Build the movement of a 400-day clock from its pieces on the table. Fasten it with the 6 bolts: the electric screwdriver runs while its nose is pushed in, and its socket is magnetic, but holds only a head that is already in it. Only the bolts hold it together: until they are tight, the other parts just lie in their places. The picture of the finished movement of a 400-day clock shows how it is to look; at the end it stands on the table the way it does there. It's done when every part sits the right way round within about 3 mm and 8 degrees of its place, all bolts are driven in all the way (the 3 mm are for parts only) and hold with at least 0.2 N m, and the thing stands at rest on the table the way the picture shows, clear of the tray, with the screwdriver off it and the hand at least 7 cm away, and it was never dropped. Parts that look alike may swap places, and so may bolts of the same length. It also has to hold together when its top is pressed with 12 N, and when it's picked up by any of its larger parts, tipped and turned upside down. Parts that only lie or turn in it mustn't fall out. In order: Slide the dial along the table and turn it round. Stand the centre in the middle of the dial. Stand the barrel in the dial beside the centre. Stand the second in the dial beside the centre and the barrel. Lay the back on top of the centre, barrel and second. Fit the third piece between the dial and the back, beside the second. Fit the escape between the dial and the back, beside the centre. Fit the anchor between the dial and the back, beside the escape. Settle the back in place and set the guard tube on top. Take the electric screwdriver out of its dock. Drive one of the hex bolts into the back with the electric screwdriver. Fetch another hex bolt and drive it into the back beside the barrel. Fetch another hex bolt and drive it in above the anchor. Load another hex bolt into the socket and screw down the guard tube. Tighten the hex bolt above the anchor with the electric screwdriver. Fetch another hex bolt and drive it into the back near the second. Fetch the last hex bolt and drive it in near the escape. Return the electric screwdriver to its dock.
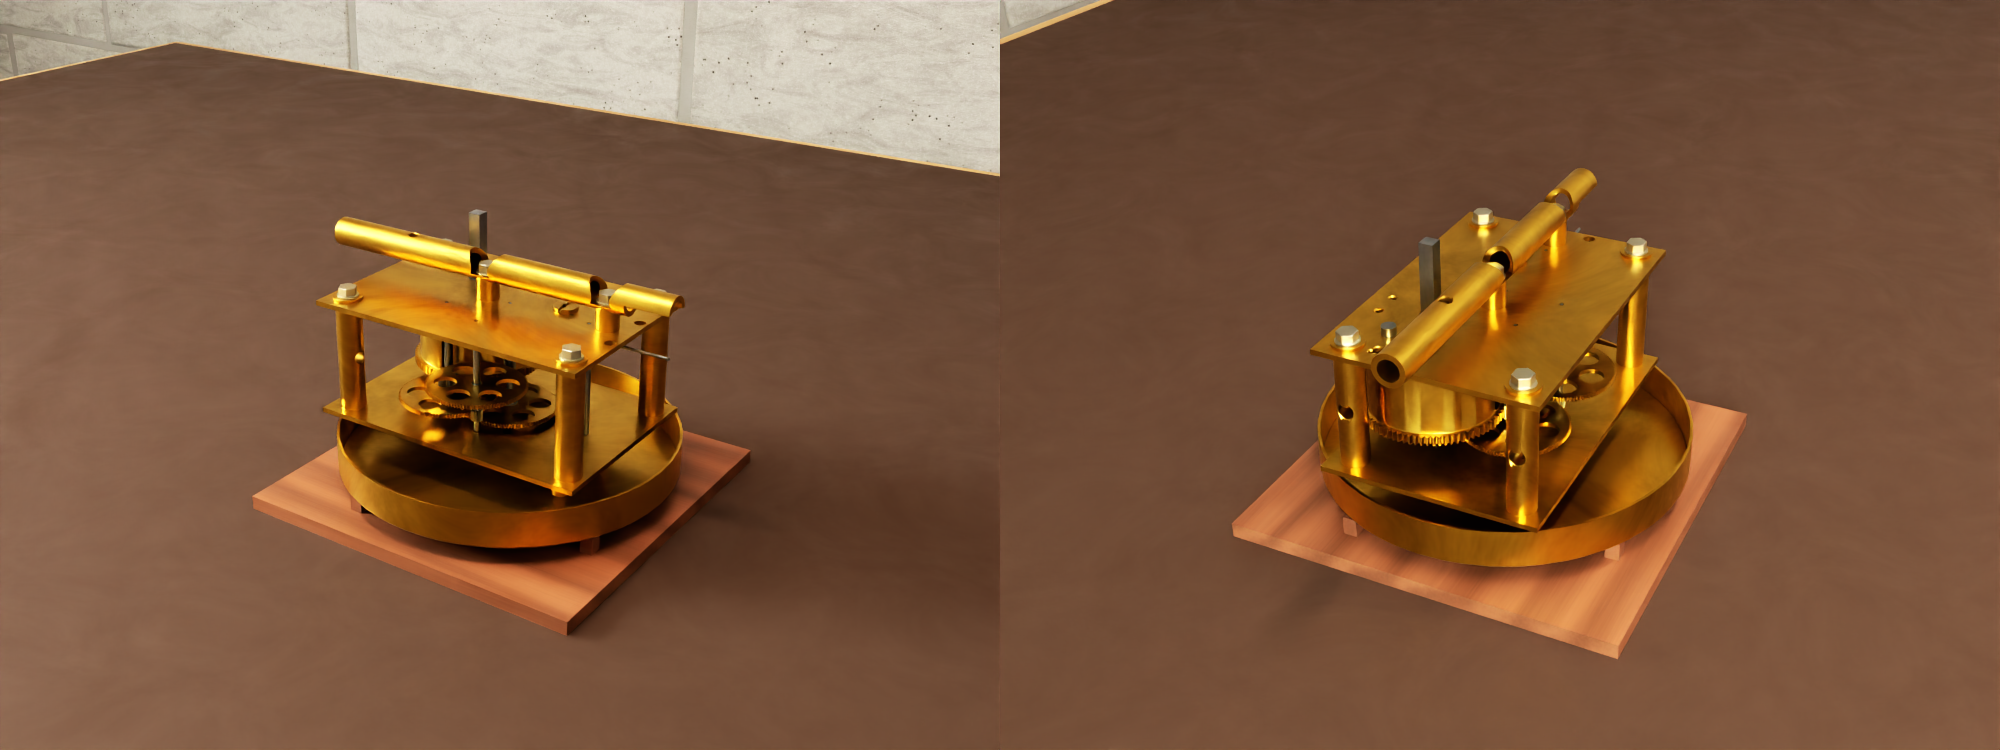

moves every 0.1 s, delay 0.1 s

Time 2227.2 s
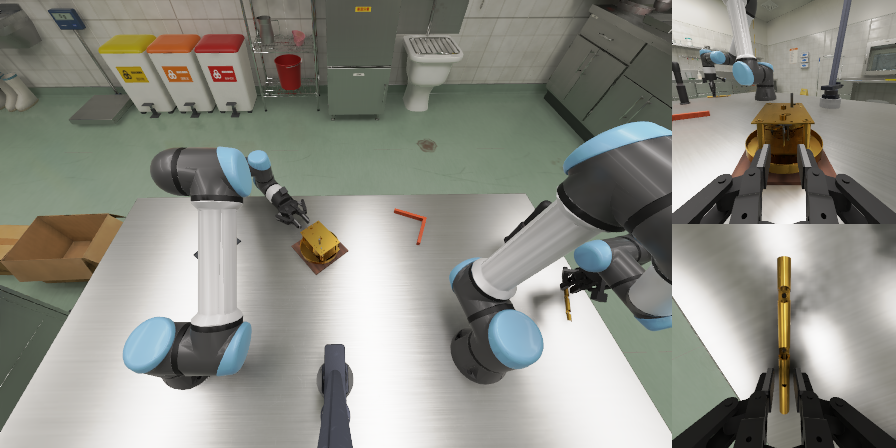C553 R697711338500600499408500540012 L470699399564504423423501436030

hold
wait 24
R500494500 L503497501506501499492
R500482501 L507490502517502497500
R499469505500499501500 L511483503525503495500
R498459511501498503500 L513480505528504495500
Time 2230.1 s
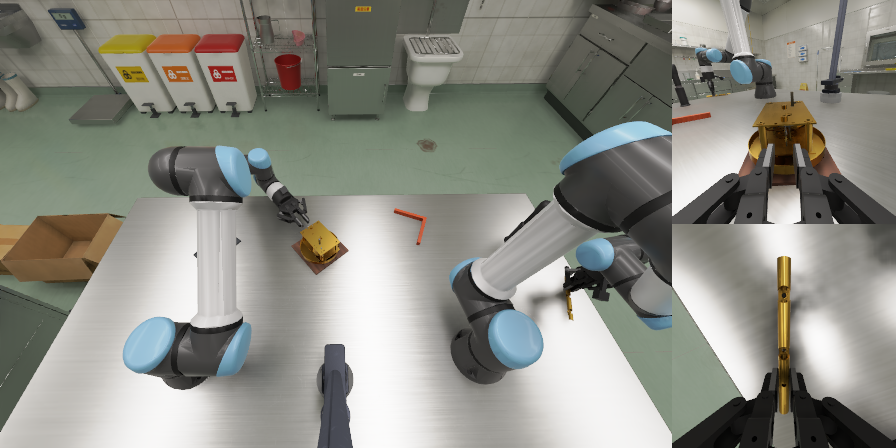C553 R697707338500600499408500540011 L471698399563511423423509437022

R495455517501497506500 L513485506529504495500
R491455522502496508500 L513493507529504494500
R487457525502496508500 L513503508528504494500
R484456526503496508500 L514509511529505494500
R481456524502496508500 L515512513529505494500
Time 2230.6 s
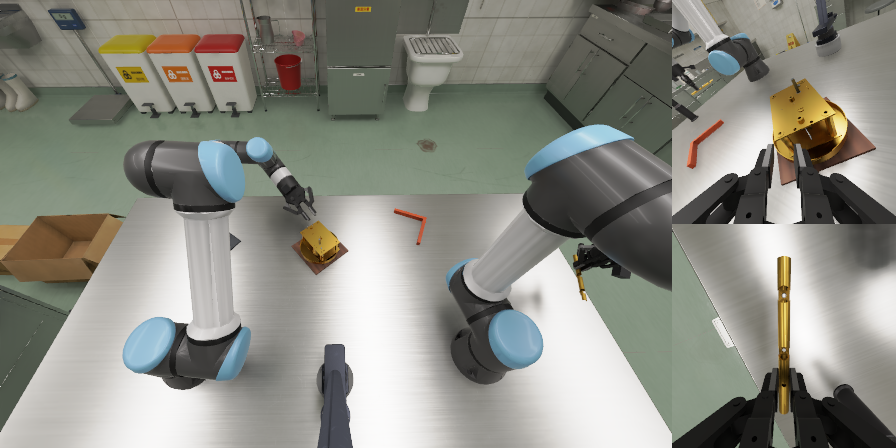C553 R694685347491600502407491534011 L478692403561542432422547459022

R479456521502496508500 L515513513529505495500
R476457519502496509500 L515510513529505495500
R472459518502496509500 L516505513528506494500
R467463520502496510500 L516502513529506494500
R462470523502496512500 L516498513529506494500
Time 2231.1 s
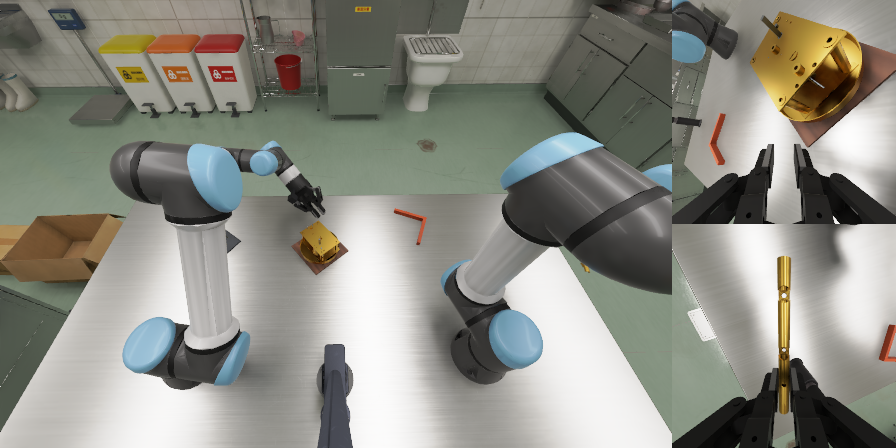C553 R681661359478597504406478527011 L487697410560565454426567499022

R458481525501495514500 L517493511529506494500
R454489527501494514500 L517489510529507494500
R452494527500494515500 L517485508529507494500
R452494524500495515500 L517483506528507494500
R451494522499496515500 L517480504528506494500
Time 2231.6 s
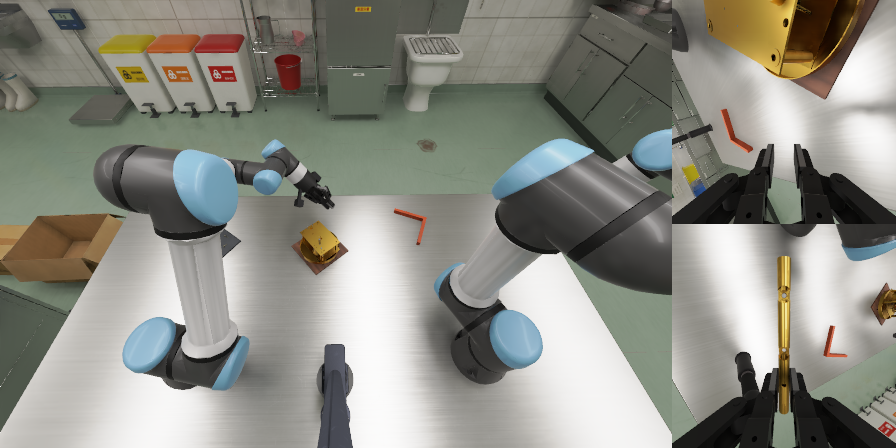C553 R658651372457590503412457518011 L496693416564575484437564545022

R451493521499496515500 L516477501528506494500
R451493519498495515500 L516474497528507494500
R450492518497495515500 L516471494528507494500
R449490516496496515500 L515469491528507495500
R449487515496497515500 L514466487528507495500
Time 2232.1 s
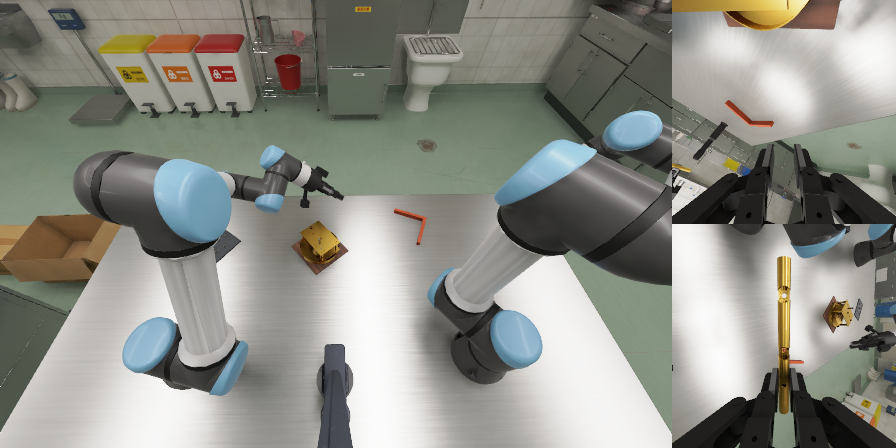C553 R632648383435576495424436512011 L505679415572568513451536579022

R450486513495497515500 L512464484528507494500
R450485511494497514500 L510461479528507494500
R450485509493497514500 L508463476528507494500
R450484507492497514500 L507467472528506494500
R450484506491497513500 L506475468528506494500
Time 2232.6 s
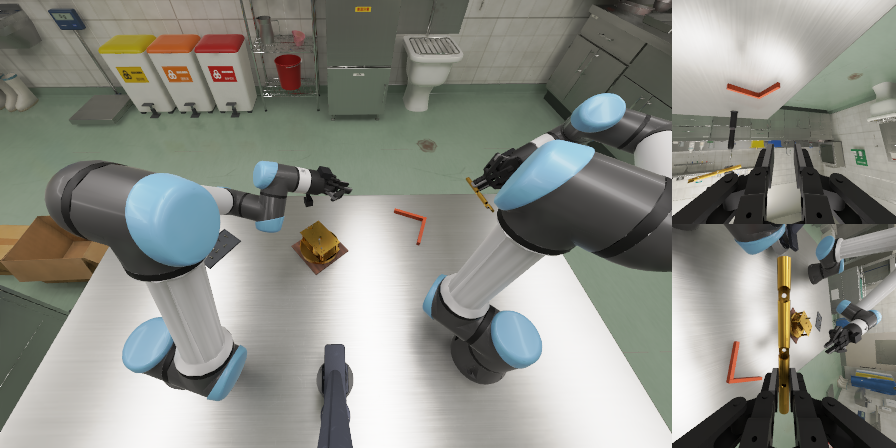C553 R605640390420557484441421515011 L511659405580548535464493593022

R451483505490497512500 L505485466528506494500
R450484503489498512500 L504496463528506494500
R449484501489498512500 L503505458528506494500
R448484501488498511500 L500511455527505494500
R449484501487498510500 L496511454525504494500
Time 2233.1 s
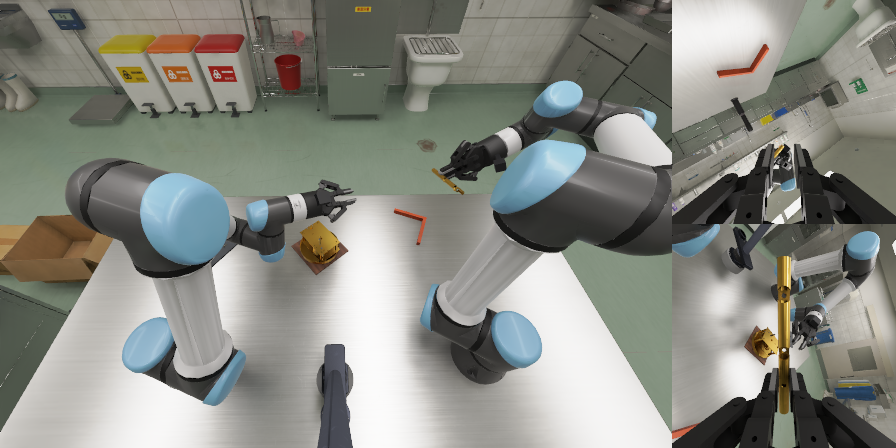C553 R577631392411535471457414528011 L513652385588519544470449581022

R451490501486498509500 L501508464519504495500
R451501501485498508500 L511506481512503496500
R456516502487498507500 L518503496506502497500
R465531502489499505500 L517501503
R472542502490500503500 L511500504
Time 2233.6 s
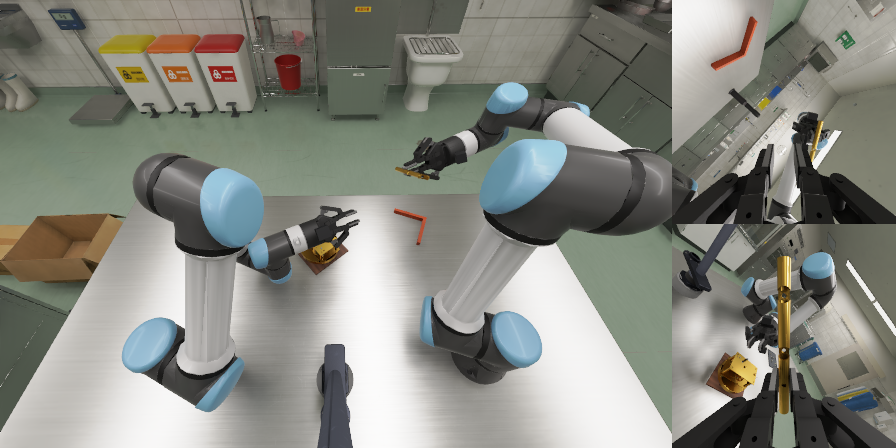C553 R551629392409514461467418546011 L516655370590499543469429564022

R475549501491500502500
R475549498492499502500 L501501501
R476545494493499501500
R478539491494500500500
R481531491495500500500
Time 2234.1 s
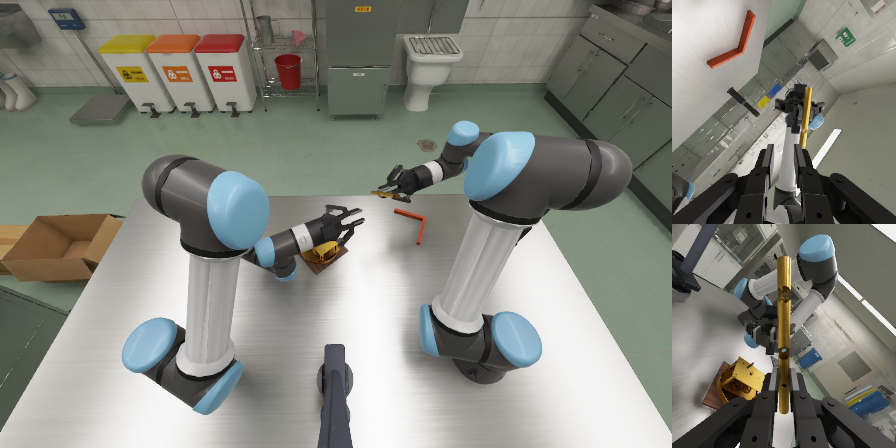C553 R537654392410502457470425559011 L519655371590499543469429564022

R485523492496499499500
R490516495497500499500
R495510497
R498504498
hold
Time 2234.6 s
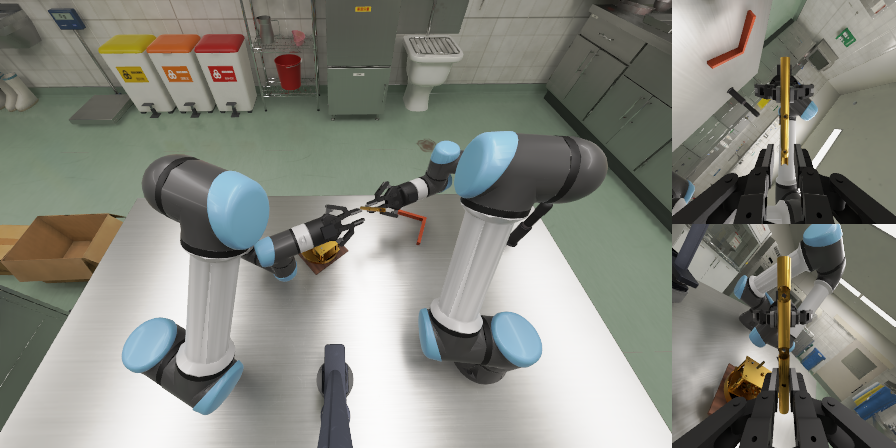C553 R530665388410499457470429564011 L518655371591499543469429564022

R500500500
hold
hold
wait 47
L503500501
L510499505500499501500
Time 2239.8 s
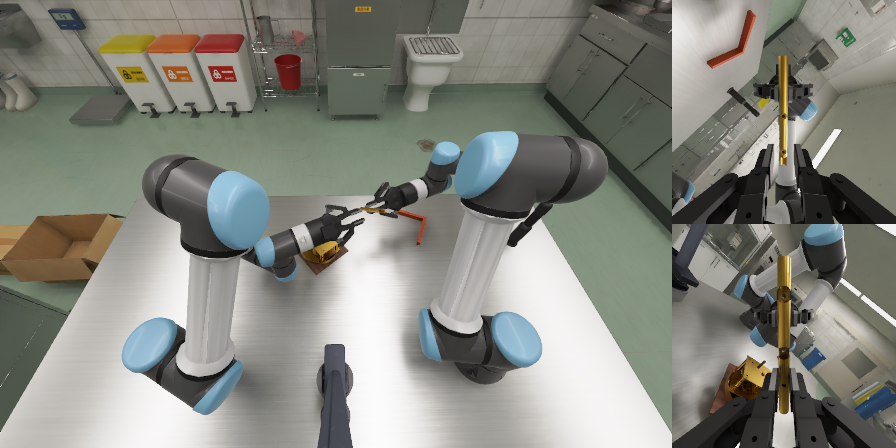C553 R529666388410500457470429564011 L519655371591499543469429564022

L516500507499498502500
L517500508
L515500506
L512500505
L509500504
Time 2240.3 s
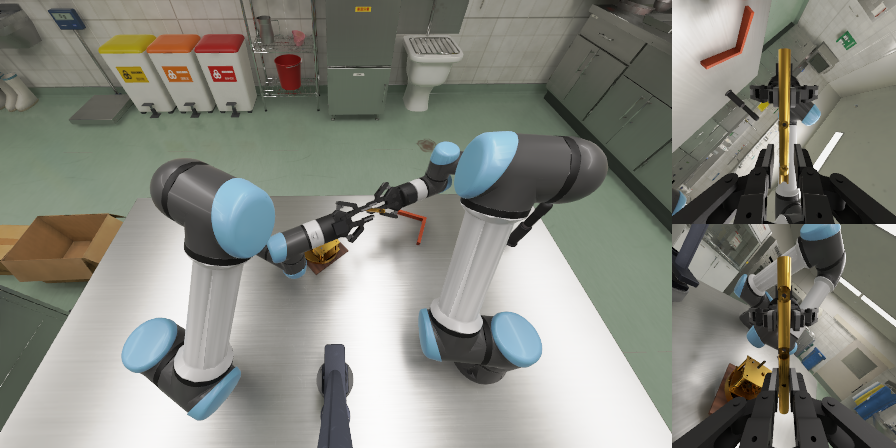C553 R529666388410500457470429564011 L527655375590500544469429564022

L506500504
L504500503
hold
hold
L500500500
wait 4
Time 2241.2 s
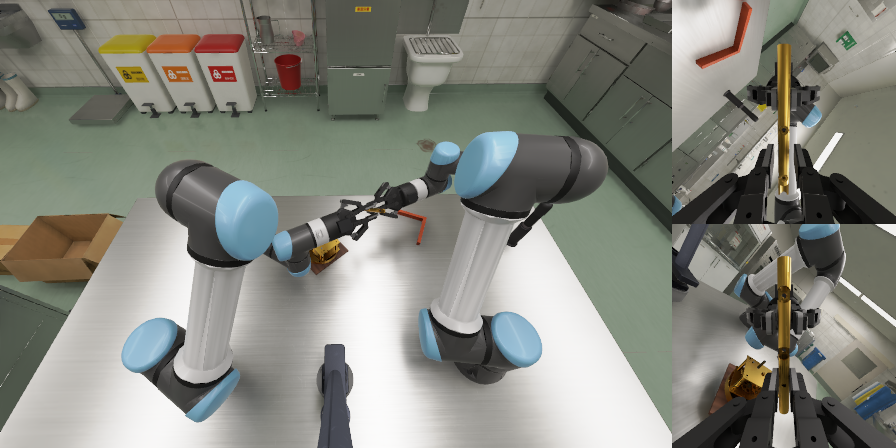C553 R529666388410500457470429564011 L529655376590500544469429564022

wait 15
L500500500500500500478
hold
hold
hold
hold
hold
hold
hold
hold
hold
hold
hold
R500500500500500500514
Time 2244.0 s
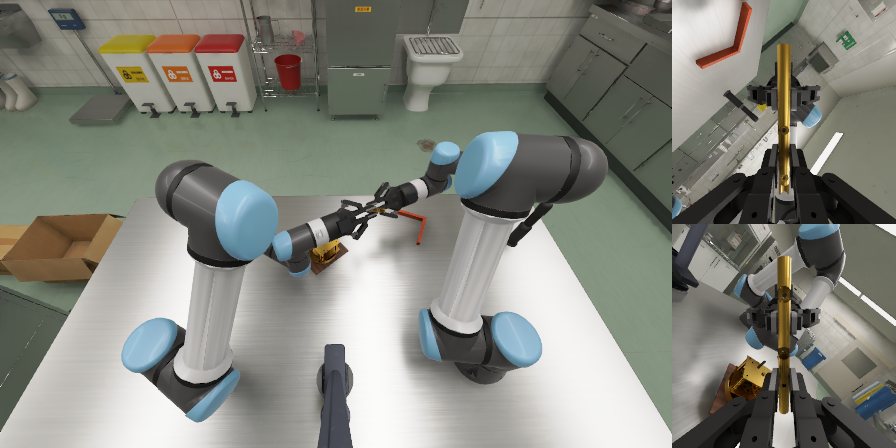C553 R529666388410500457470429564011 L529655376590501544469429564011

R500500500500500500513
hold
hold
hold
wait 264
R500500500500499499500
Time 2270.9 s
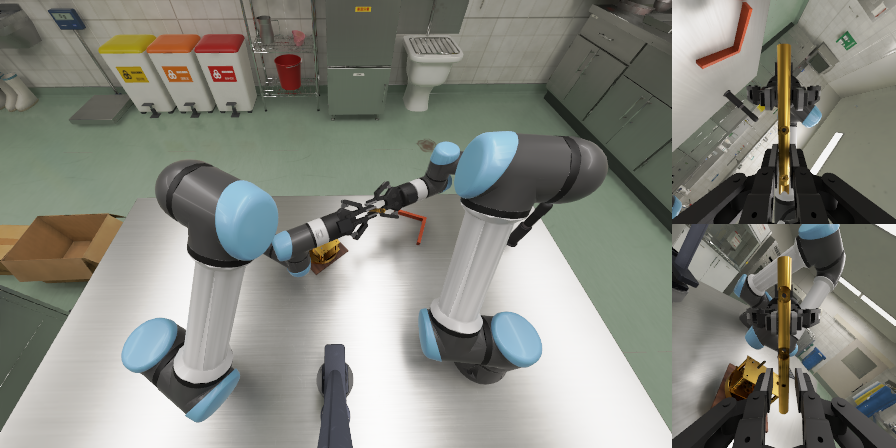C553 R529666388410500457470429564024 L529655376590501544469429564011

R499500499501498497500
hold
hold
hold
hold
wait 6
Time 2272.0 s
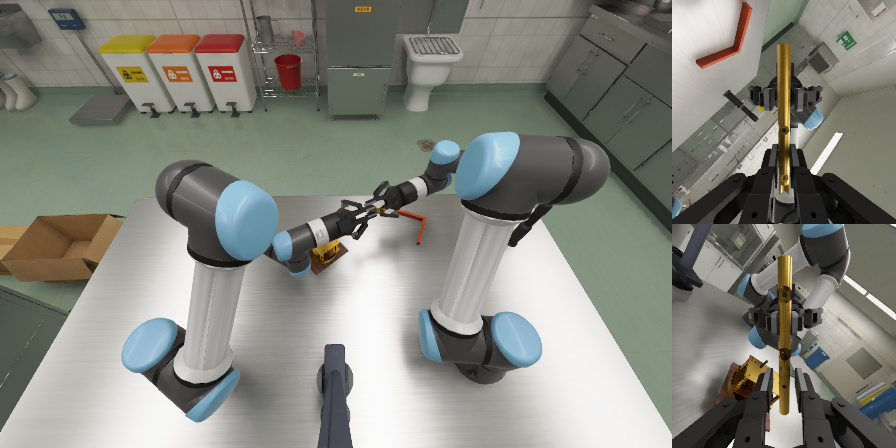C553 R529666388410503456467429563024 L529655376590501544469429564011

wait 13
R500500500500500500476
hold
hold
hold
hold
hold
hold
hold
hold
hold
hold
hold
L500500500500500500515
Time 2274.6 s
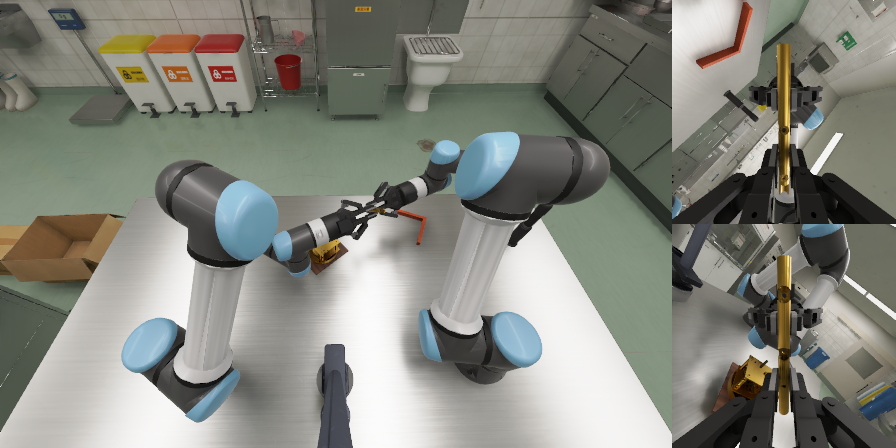C553 R529666388410503456467429563011 L529655376590501544469430564011

L500500500500500500513
hold
hold
hold
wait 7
L500499500
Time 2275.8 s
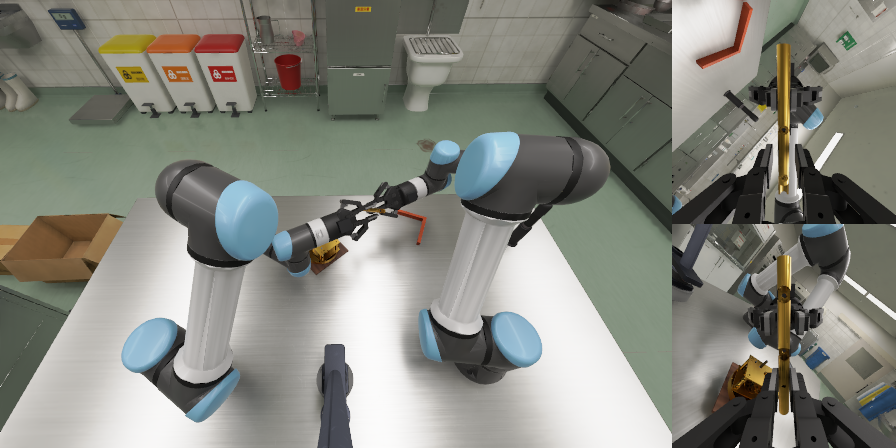C553 R529666388410503456467429563011 L529655376590501544469430564025

L502497498
L503495496
L503495495
L502495495
L502495496
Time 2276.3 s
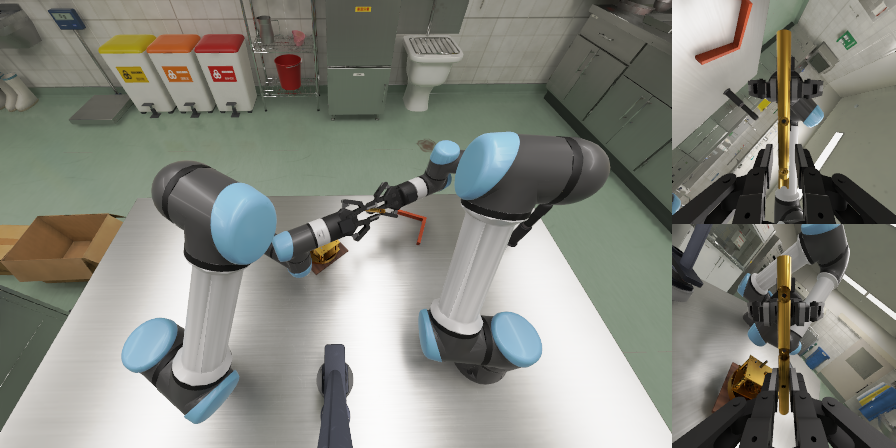C553 R529666388410503456467429563011 L530653374590501544469430564025

L502495496
hold
hold
hold
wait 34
L500500500500500500475
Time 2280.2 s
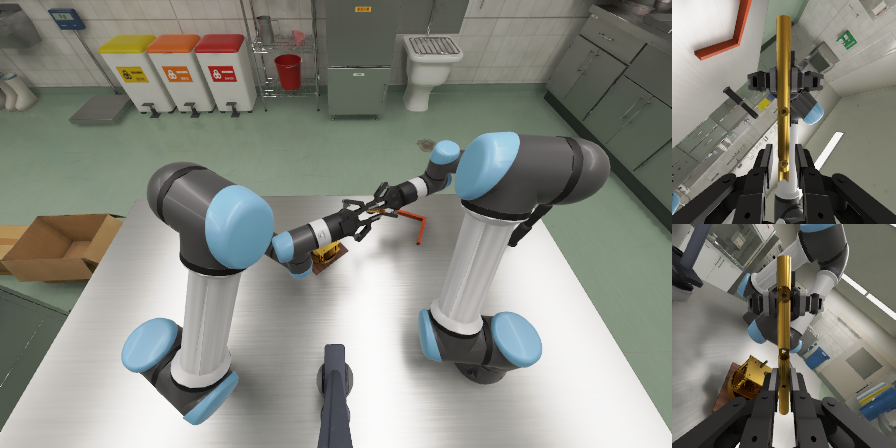C553 R529666388410503456467429563011 L531652373590501544469430564025

hold
hold
hold
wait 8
R500500500500500500514
R500500500500500500513
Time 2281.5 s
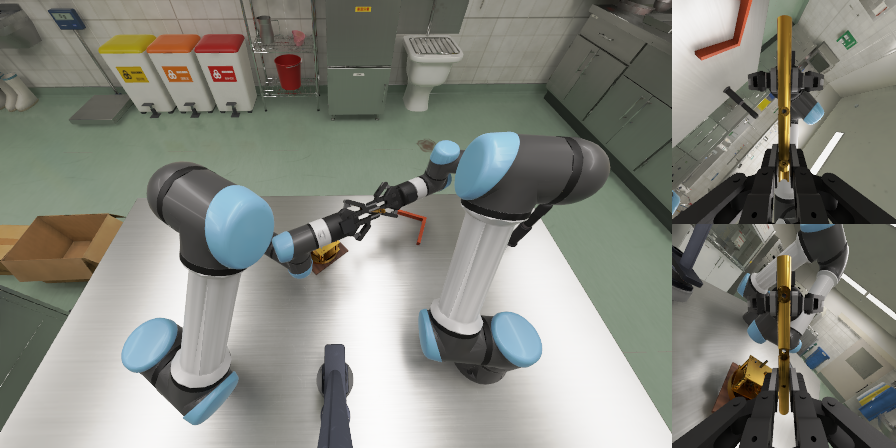C553 R529666388410503456467429563011 L531652373590501544469430564011

hold
hold
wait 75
R500499500
R501496497500499500500
R503492493
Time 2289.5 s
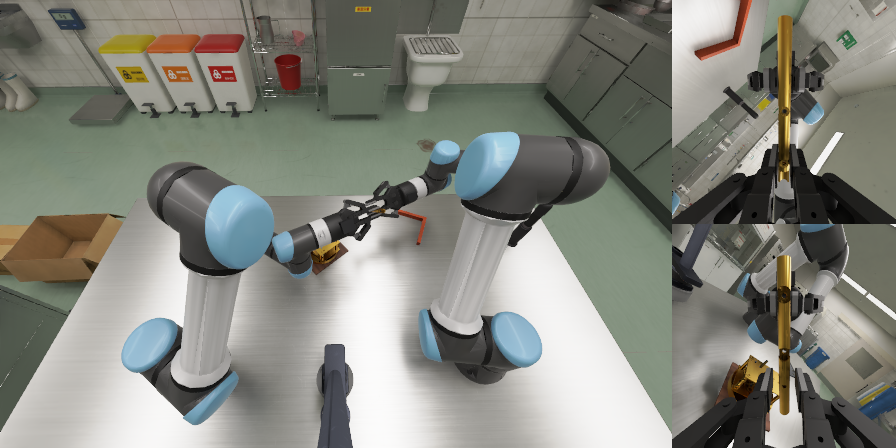C553 R529666388410503456467429563024 L531652373590501544469430564011

R504491491500499501500
R504490491
R504490491499499501500
R504491491
R504492492500499501500
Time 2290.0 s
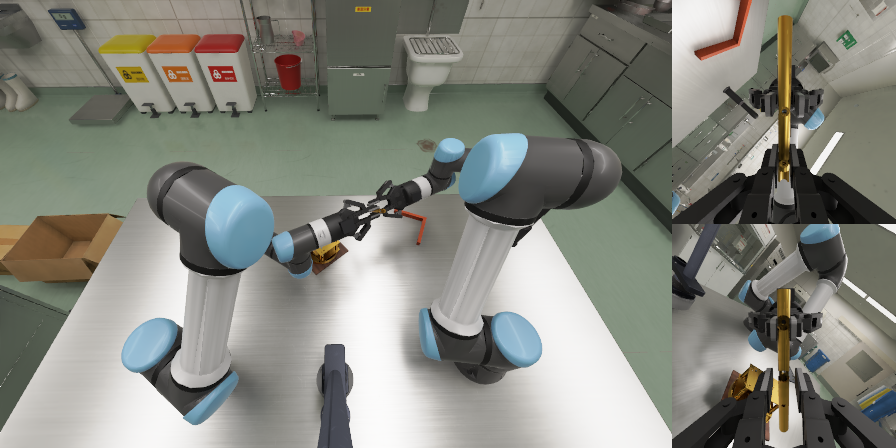C553 R531661383411501454467429562024 L531652373590501544469430564011

R503492493500499501500
R503494495
R502496496500499500500
hold
R501499499
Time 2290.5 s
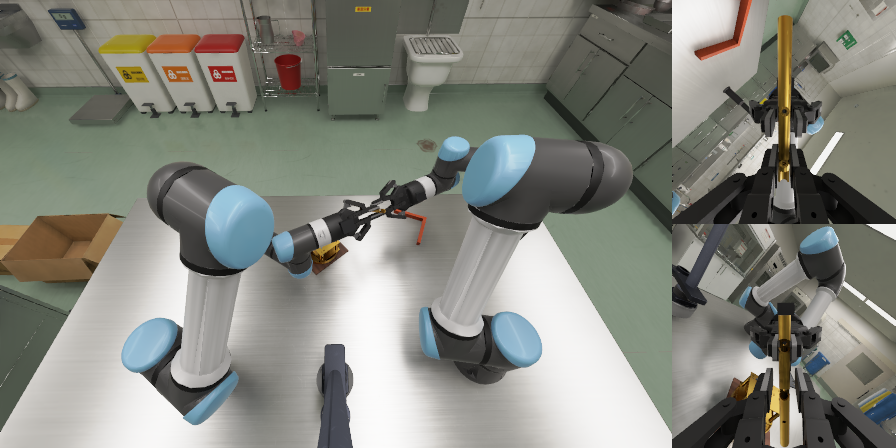C553 R533657380412501453467429562024 L531652373590501544469430564011

hold
hold
hold
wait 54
R500500500500500500476
hold
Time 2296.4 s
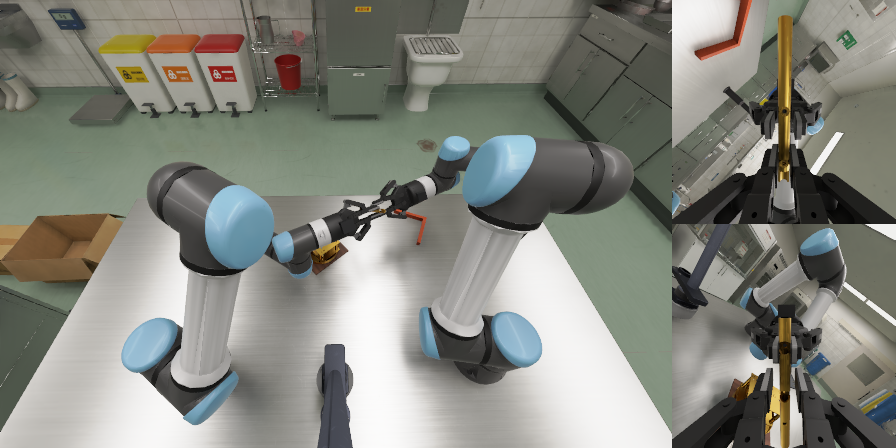C553 R533657380412501453466429562024 L531652373590501544469430564011

hold
hold
hold
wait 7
L500500500500500500514
L500500500500500500513
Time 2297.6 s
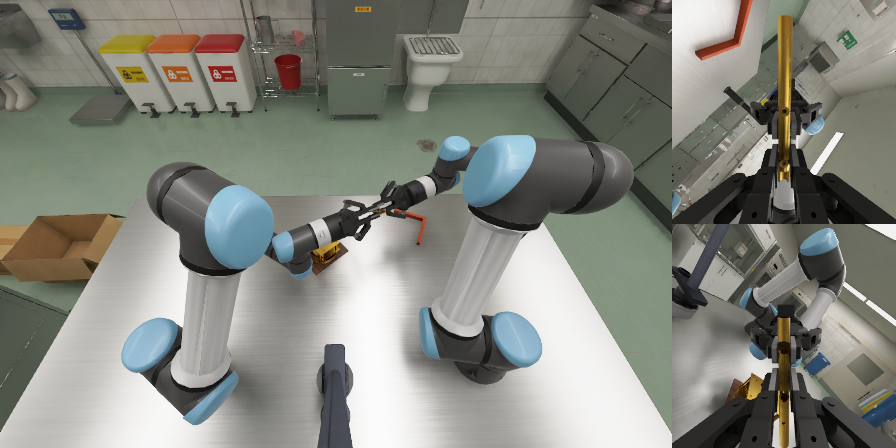C553 R533657380412500453467429562011 L531652373590501544469430564011

hold
L500500500
hold
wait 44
L493500497
L484500492
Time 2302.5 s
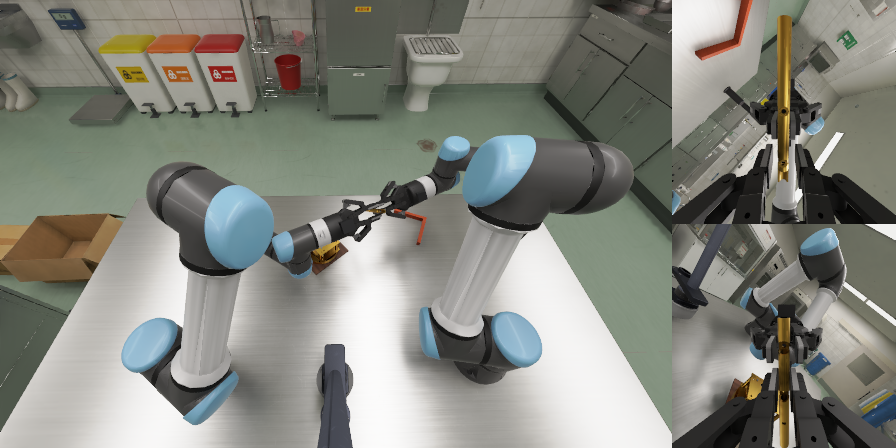C553 R533657380412501453466429562011 L531652373590501544469430564025

L475498493498499500500
L470495500493499501540
L479491517487498503540
L493487536480497505540
L500485544475496505528
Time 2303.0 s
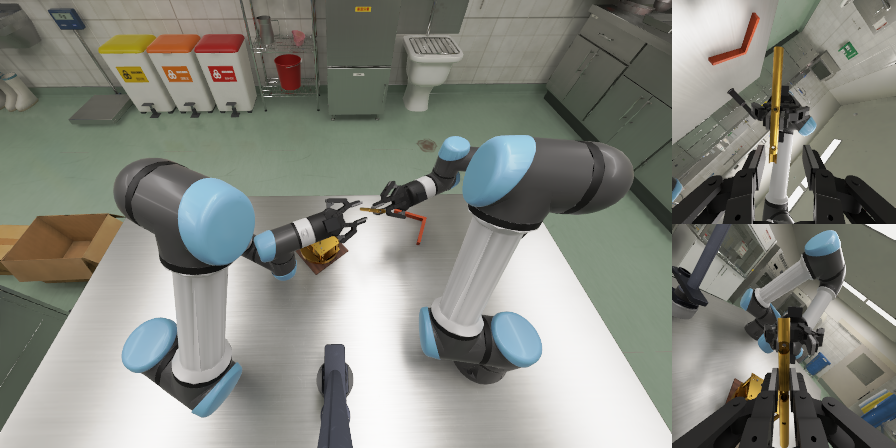C553 R533657380412501453467429562011 L519650374589507545469436570057

L499488542473495505500
R497503495507496502500 L496494539472494506500
R494508489517491505500 L494503536472493506500
R491511486523488507500 L491514534472492506500
R491511485525487507500 L490524532472491506500
